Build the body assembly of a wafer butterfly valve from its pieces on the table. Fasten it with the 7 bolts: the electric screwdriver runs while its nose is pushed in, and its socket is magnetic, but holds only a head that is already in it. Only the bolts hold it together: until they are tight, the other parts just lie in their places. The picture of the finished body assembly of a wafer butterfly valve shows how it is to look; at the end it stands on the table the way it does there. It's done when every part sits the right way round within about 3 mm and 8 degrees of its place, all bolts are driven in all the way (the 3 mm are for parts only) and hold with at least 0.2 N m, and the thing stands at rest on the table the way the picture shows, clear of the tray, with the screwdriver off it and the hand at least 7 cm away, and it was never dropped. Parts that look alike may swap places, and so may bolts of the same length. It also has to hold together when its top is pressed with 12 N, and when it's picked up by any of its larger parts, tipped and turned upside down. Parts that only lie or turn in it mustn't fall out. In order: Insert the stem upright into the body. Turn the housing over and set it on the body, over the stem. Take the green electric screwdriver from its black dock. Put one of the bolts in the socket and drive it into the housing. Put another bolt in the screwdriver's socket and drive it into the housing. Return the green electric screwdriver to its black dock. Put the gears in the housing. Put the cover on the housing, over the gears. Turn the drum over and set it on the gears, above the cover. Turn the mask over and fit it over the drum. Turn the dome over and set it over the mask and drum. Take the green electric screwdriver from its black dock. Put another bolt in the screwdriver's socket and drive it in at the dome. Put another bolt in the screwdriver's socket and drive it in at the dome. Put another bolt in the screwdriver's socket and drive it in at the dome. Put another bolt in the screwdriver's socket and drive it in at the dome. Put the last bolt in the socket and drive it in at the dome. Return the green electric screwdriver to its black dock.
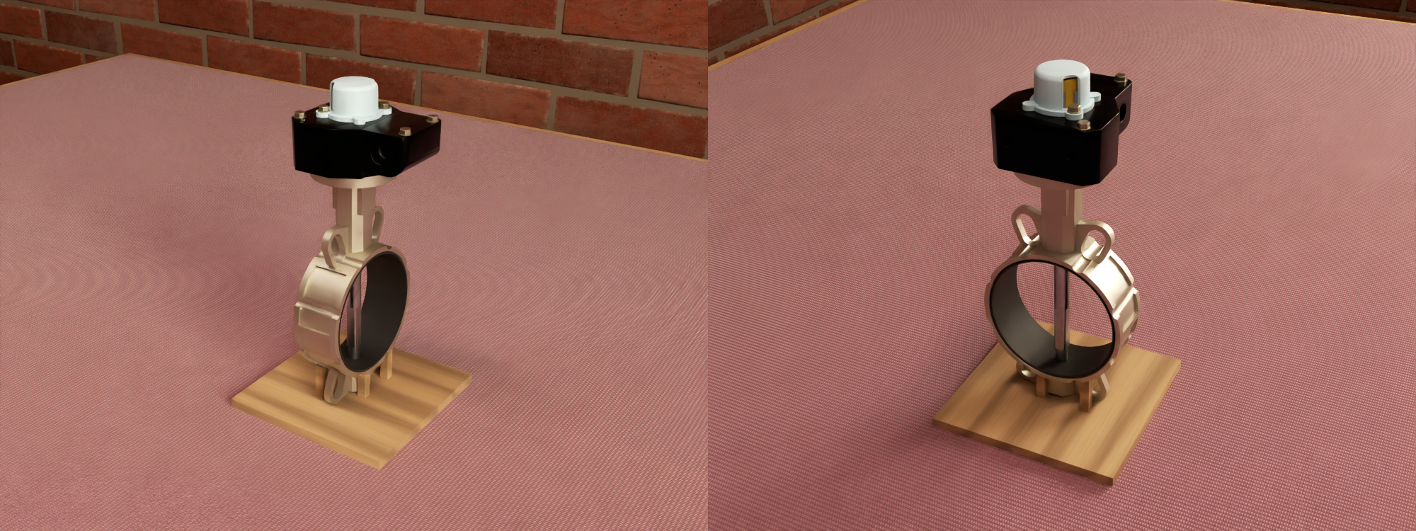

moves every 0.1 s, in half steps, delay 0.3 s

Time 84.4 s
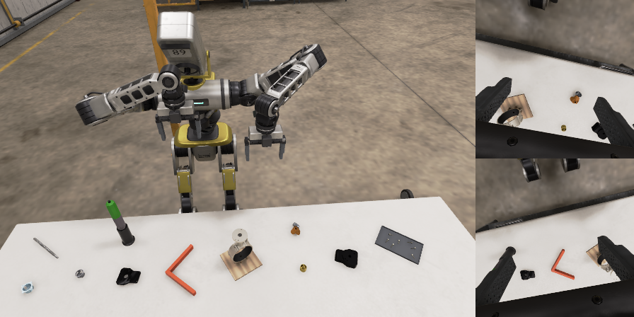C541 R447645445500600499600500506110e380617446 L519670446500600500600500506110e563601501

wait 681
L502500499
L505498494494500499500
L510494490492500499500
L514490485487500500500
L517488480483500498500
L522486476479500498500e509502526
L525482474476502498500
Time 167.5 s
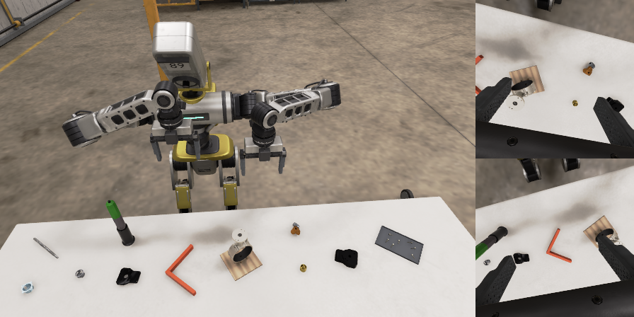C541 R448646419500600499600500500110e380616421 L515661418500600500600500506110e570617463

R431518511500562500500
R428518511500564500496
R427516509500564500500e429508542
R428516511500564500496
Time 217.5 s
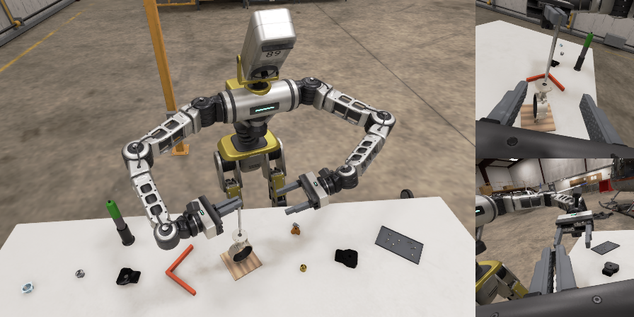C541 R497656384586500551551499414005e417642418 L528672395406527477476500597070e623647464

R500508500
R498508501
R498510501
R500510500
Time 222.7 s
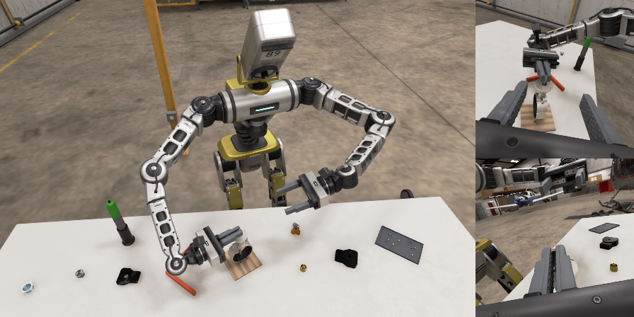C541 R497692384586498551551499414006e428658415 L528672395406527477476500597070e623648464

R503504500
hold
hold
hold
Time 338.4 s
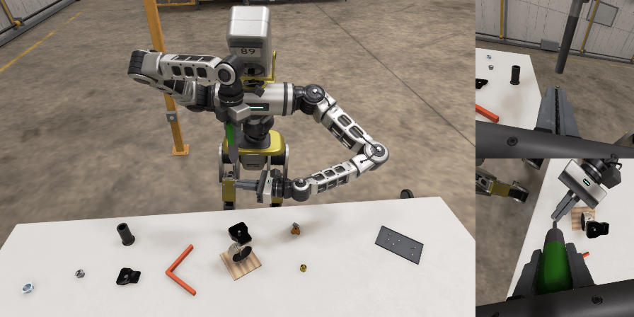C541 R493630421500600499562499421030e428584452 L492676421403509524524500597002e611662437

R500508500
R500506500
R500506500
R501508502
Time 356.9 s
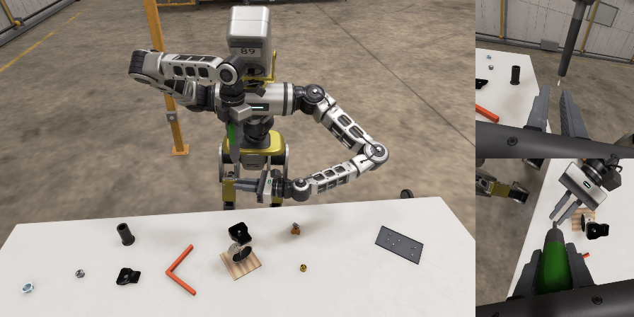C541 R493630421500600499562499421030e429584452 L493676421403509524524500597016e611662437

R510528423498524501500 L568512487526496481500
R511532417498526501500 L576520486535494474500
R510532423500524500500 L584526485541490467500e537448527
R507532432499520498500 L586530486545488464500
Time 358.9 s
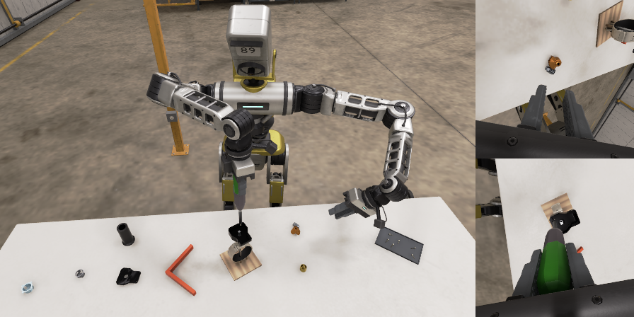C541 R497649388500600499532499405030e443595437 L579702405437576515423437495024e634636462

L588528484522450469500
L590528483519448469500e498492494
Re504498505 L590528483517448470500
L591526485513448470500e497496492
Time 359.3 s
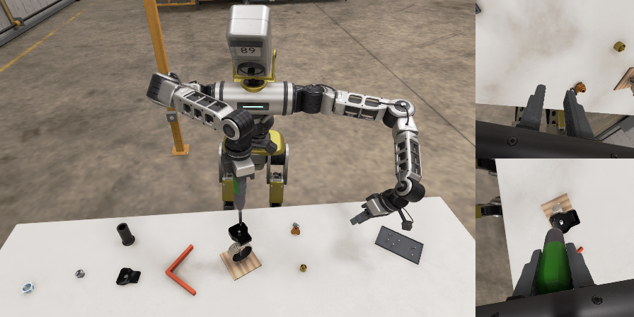C541 R497649388500600499532499405030e443595437 L601709401454588510421465450024e635636463

Re502504503 L591524485511446472500
L590522483509444471500
L589526486507444472504
L588522484504444472500
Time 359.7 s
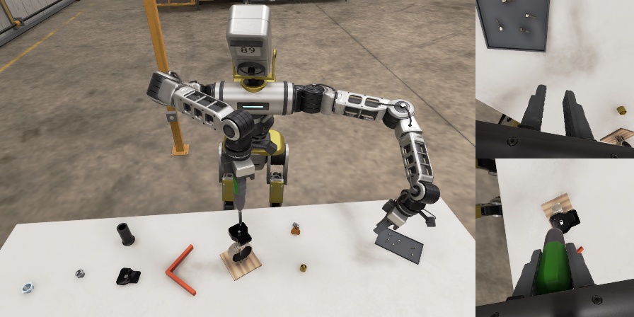C541 R497649388500600499532499405030e444594437 L621715397471596506443488418024e634636461

L585526487503448473500
L575528487499452478500
L559528489498462484500e488506477
L544526492498472487500
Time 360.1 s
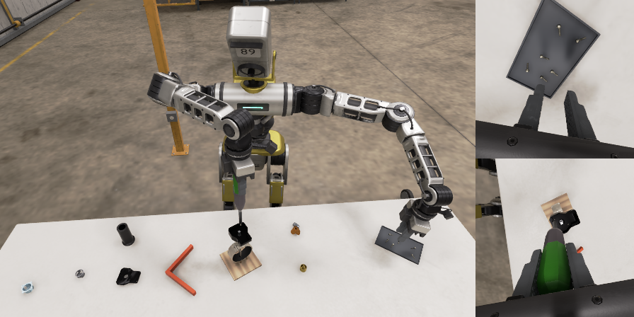C541 R497649388500600499532499405030e444595437 L639720395488599502476499403028e633637460

L526524495498484491500
L510522497499494496503
L502514499
L498504501500500500495
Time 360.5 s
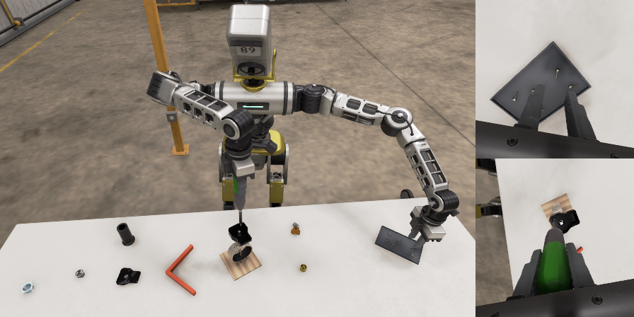C541 R497649388500600499532499405030e444594437 L651726393499600499503499400028e631639455

L498500501
hold
hold
hold
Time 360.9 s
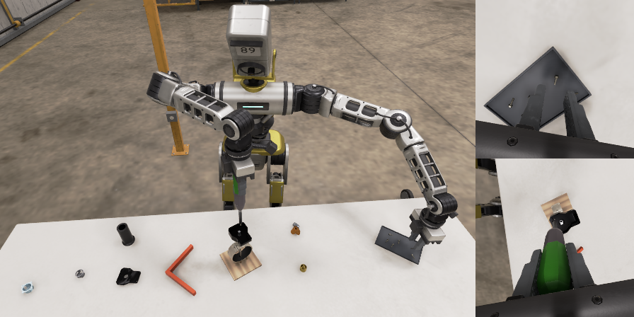C541 R497649388500600499532499405030e444594437 L651728392500600500504500400026e630640453

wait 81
R500500500
R500504500
R500510500
R501512502
R500512503
R498510501
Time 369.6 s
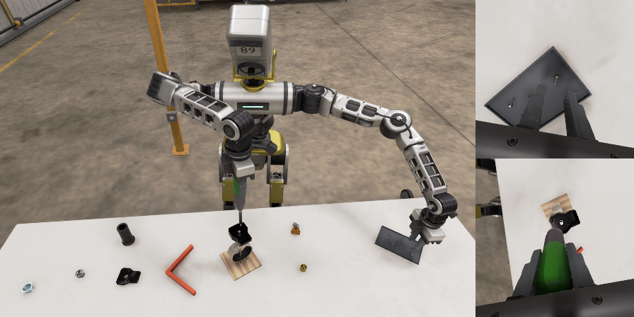C541 R497650388500600499532499405030e444595437 L651728392500600500504500400026e630640453

R500508500
R500504500
R500502500
R500502500
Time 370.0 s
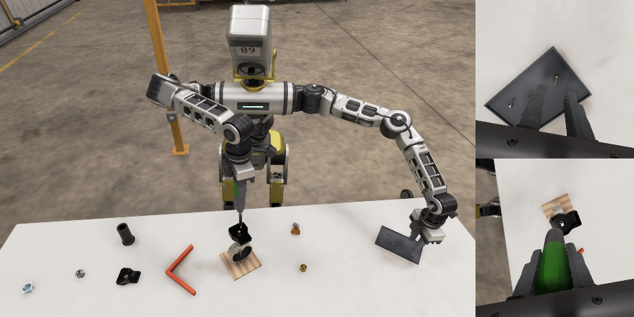C541 R497653389500600499532499405030e443596436 L651728392500600500504500400026e630640453

R500502500
R500502500
hold
R501500502
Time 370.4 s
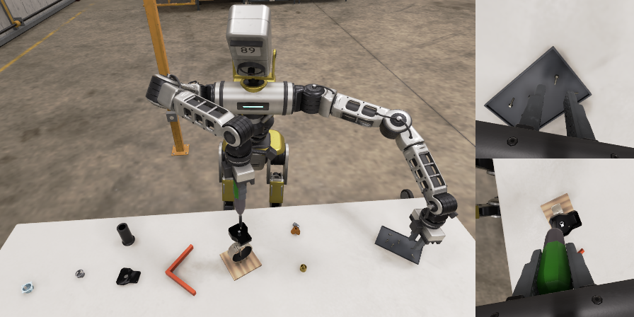C541 R497654388500600499532499405030e443596436 L651728392500600500504500400026e630640453

hold
hold
hold
hold
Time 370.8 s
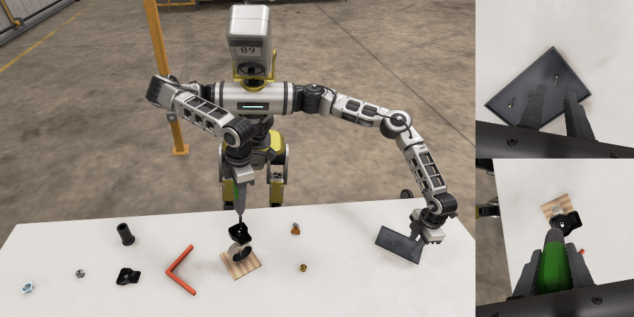C541 R497655388500600499532499405030e443596436 L651728392500600500504500400026e630640453

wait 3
R500500500
R500502500
R500506500
R500506500
R500506500
R500508500
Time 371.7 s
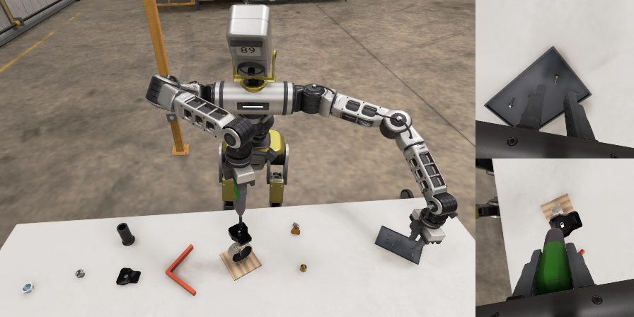C541 R497656388500600499532499405030e443597436 L651728392500600500504500400026e630640453

R500510500
hold
R500508500
hold
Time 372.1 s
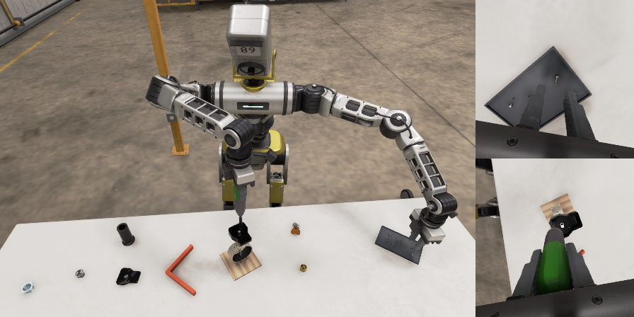C541 R497656389500600499532499405030e443597436 L651728393500600499504499400026e630640453

hold
R500508500
hold
hold
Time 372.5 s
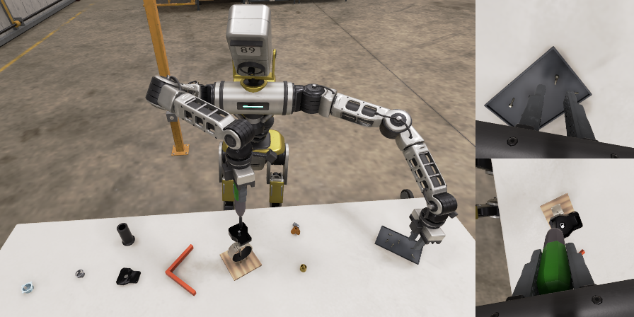C541 R497656389500600499532499405030e443597436 L651728393500600499504499400026e630640453

hold
hold
hold
R500508500
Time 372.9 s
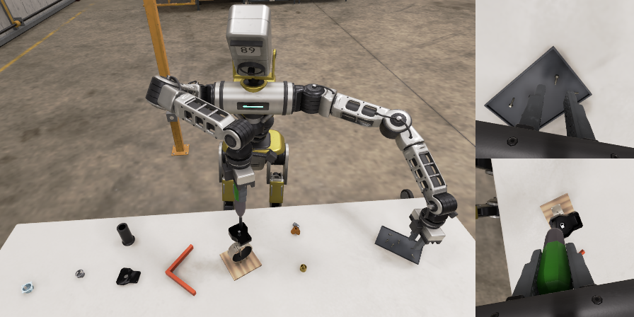C541 R497656389500600499532499405030e443597436 L651728393500600499504499400026e630640453

hold
hold
hold
hold
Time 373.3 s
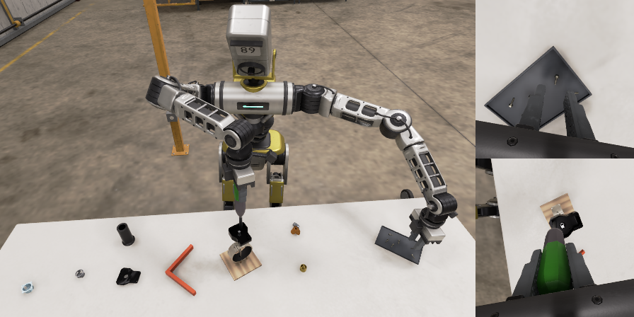C541 R497656389500600499532499405030e443597436 L651728393500600499504499400026e630640453

R500508500
hold
hold
hold
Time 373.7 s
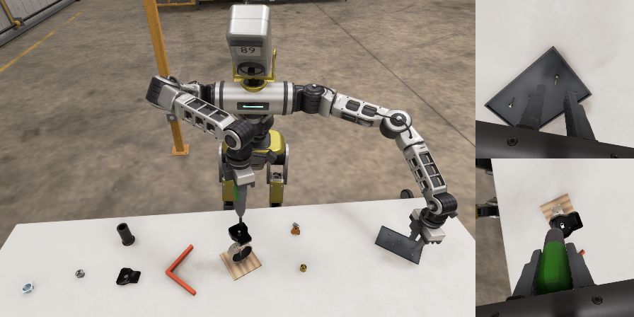C541 R497657389499600499532499405030e443597436 L651728393500600499504499400026e630640453

hold
hold
R500508500
hold
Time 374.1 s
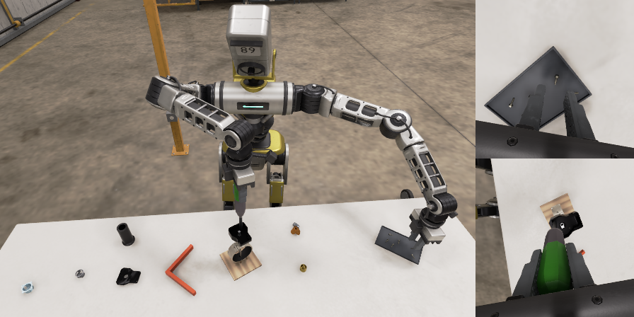C541 R497657389499600499532499405030e443597436 L651728393500600499504499400026e630640453

hold
hold
R500508500
hold
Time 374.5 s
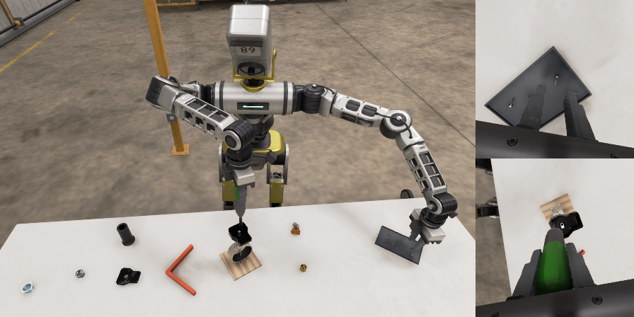C541 R497657389499600499532499405030e443597436 L651728393500600499504499400026e630640453

hold
hold
hold
hold
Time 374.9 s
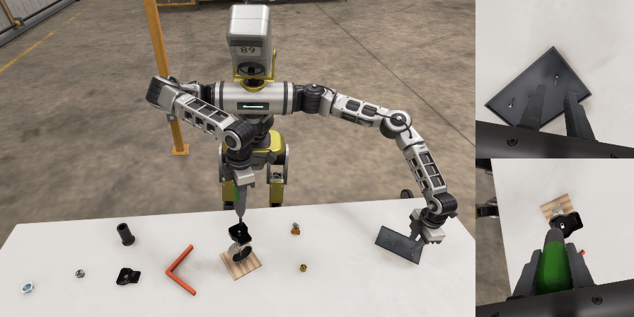C541 R497657389499600499532499405030e443597436 L651728393500600499504499400026e630640453

R500508500
hold
hold
hold
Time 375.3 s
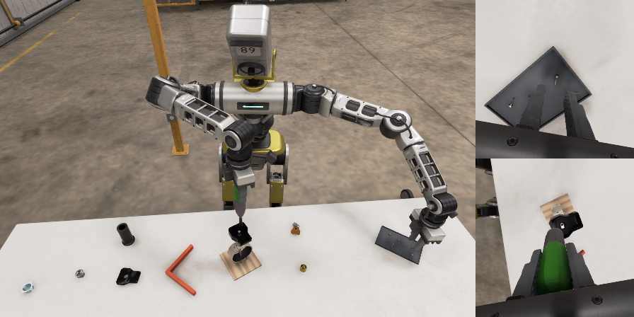C541 R497657389499600499532499405030e443597436 L651728393500600499504499400026e630640453

hold
R500508500
hold
hold
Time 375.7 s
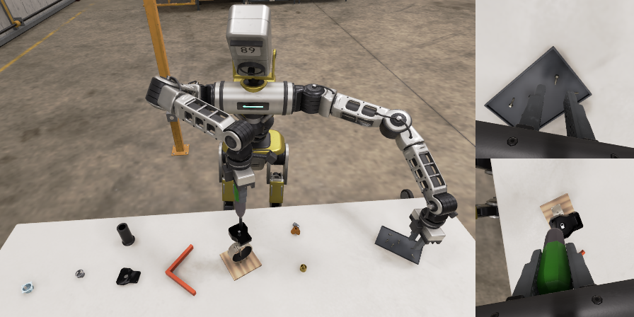C541 R497657389499600499532499405030e443597436 L651728393500600499504499400026e630640453

hold
hold
R500508500
hold
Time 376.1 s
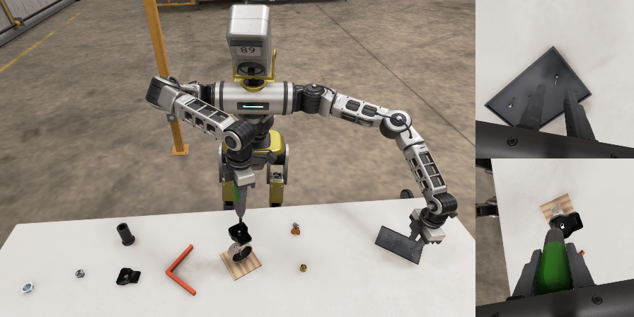C541 R497657389499600499532499405030e443597435 L651728393500600499504499400026e630640453

hold
hold
hold
R500508500
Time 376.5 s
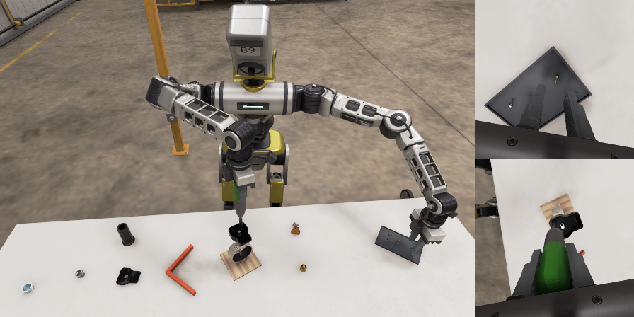C541 R497657389499600499532499405030e443597435 L651728393500600499504499400026e630640453

hold
R500510500
hold
hold
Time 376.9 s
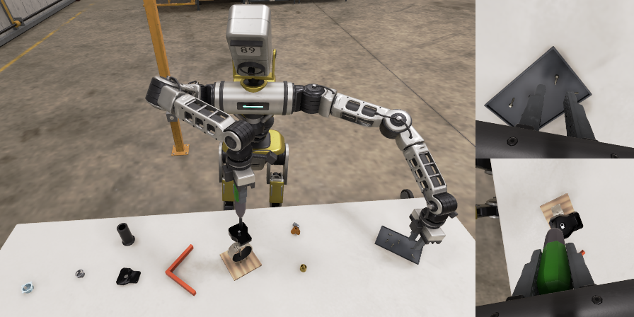C541 R497657389499600499532499405030e443597435 L651728393500600499504499400026e630640453

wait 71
R500508500 L502504499500500500493
R499502498 L502514499500498500500
R499496498 L499522498500496500495
R500490500 L500526500500496500500
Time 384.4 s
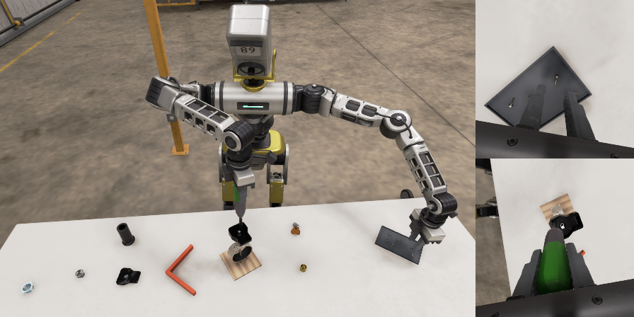C541 R497658389499600499532499405030e443598435 L651728393500600499504499400026e630640453

R501482502 L502524499500496500500
R501468502 L502520499
R500462503 L501516502
R500462500 L500512500
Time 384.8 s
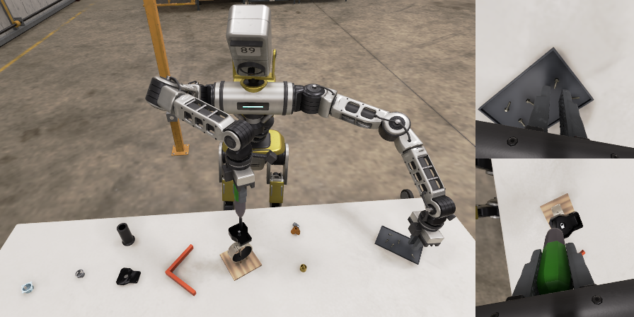C541 R497657388500600499532500405030e443597436 L651733392499600500506500400014e629643452

R499464498 L500508500500500500503
R500468500 L500504500
R501476502
hold
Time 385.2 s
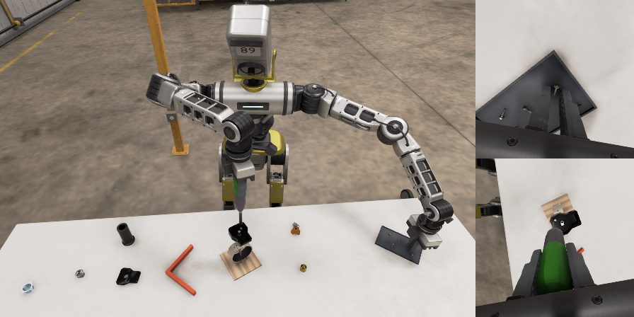C541 R497650389500600499532499405030e443595437 L651736392499600500507500400014e627645450

R502496499 L500504500500500500497
L500504500500500500486
hold
hold
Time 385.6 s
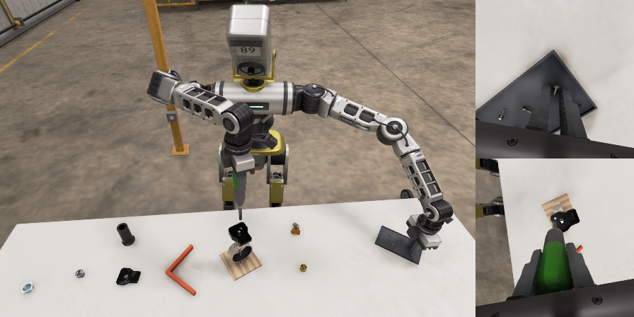C541 R497645389500600499532499405030e444594438 L651736392500600500507500400014e627645450

hold
hold
hold
hold
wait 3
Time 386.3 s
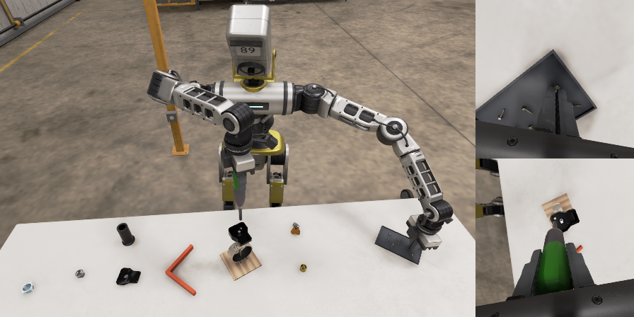C541 R497645389500600499532499405030e444594437 L651736392500600500507500400002e627645450

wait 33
R498490511 L498494501
R494480529 L498480501
R491468549e477474529 L492466503500504503500
R491462562 L482460506499512506500e515474521
R490456570 L466460508502522509500
R488454574 L448464511504534515500
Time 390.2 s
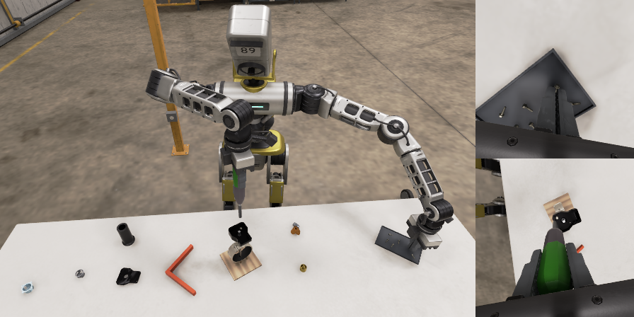C541 R496642393500600499532499405030e441591441 L651734392499600500507500400002e629643452

R488458574e469480543 L431470514500544520500
R488460568 L418470514498552524500e512490523
R490468557e479486533 L412470516497556527500
R492480543 L409470515496558528500e506492511
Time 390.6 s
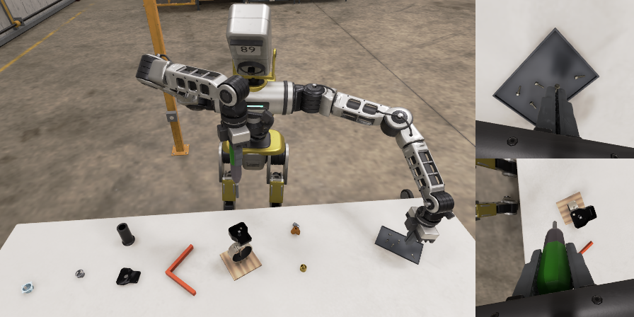C541 R494635406500600499532499405030e435585447 L644726394493600501491500400002e631639456

R496496528 L409472515493556528500
R500502513 L410472512490554530500
R499506506 L410474517487554530500
R500502500 L410470517484554529500
